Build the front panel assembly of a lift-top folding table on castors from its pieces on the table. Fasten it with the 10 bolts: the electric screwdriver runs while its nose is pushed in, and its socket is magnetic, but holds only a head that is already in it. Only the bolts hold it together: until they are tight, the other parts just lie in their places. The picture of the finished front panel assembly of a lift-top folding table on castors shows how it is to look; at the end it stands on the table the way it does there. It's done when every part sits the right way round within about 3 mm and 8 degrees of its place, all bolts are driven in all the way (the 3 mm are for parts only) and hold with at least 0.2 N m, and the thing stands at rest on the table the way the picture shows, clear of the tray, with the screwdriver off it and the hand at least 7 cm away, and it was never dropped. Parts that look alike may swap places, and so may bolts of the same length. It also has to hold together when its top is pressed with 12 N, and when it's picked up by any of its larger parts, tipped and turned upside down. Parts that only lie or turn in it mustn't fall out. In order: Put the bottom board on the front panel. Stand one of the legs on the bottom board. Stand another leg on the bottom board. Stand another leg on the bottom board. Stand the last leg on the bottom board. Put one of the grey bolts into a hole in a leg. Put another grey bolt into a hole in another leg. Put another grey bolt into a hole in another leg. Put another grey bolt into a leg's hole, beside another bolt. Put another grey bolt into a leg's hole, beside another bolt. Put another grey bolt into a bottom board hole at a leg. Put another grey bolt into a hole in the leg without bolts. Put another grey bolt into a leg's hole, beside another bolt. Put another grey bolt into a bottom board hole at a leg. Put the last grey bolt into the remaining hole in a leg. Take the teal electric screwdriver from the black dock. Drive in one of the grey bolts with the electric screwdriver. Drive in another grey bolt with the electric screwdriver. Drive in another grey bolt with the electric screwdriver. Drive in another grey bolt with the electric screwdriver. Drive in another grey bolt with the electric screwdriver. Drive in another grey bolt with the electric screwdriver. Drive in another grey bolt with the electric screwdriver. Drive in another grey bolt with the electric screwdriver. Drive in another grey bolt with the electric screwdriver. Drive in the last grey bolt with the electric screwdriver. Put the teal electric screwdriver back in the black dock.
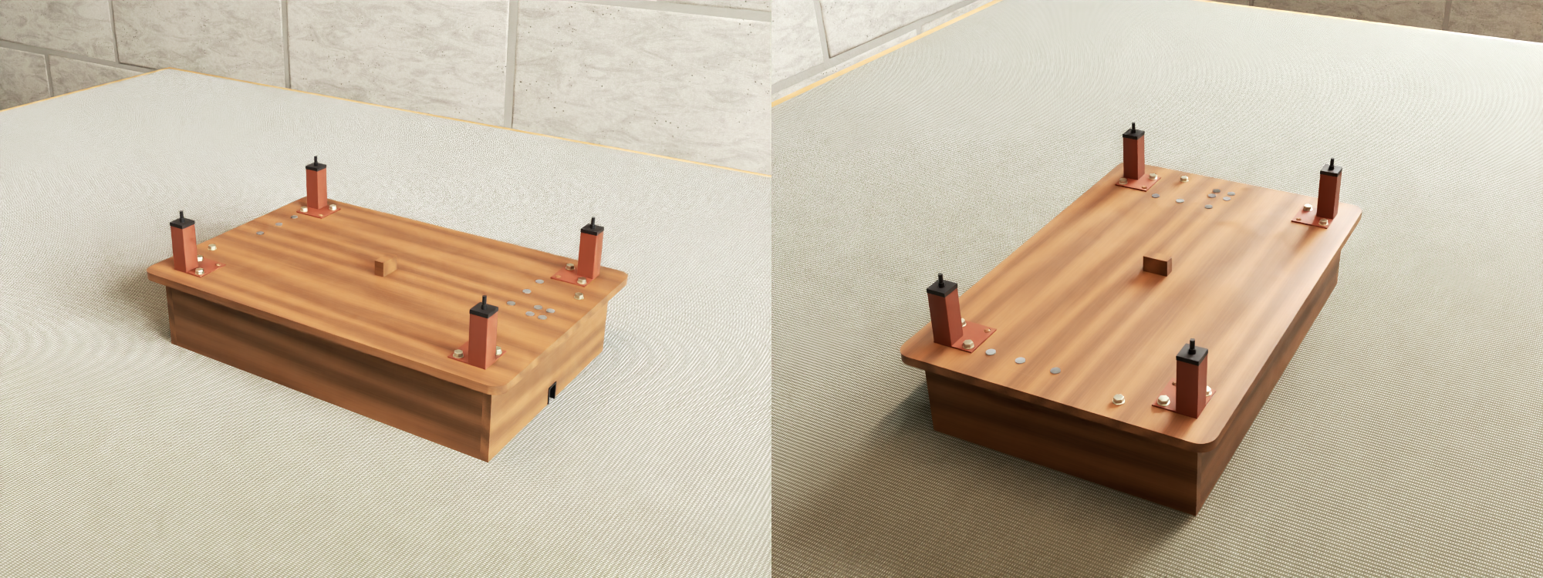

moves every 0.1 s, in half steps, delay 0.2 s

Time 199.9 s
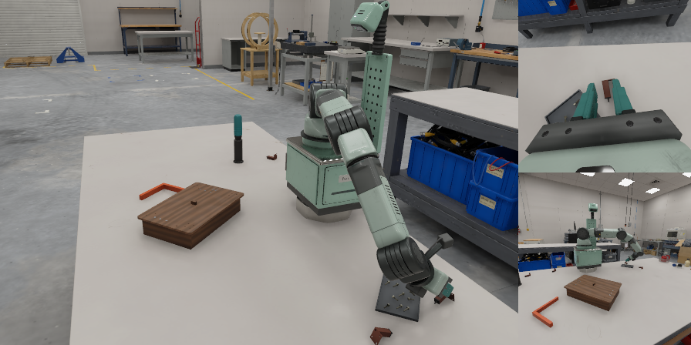C522 R610654450565563544556500417030e554568487

hold
hold
hold
hold
hold
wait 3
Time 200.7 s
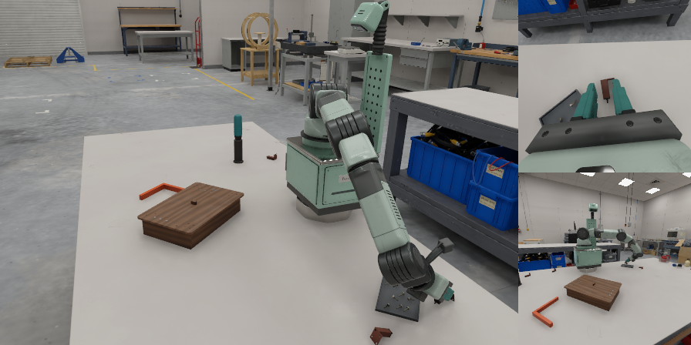C522 R611657451565563544556500417030e555571487

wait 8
R500500500500500500493
R500504500
R501508502
R502512504
R502512504
R503510501
R504510500
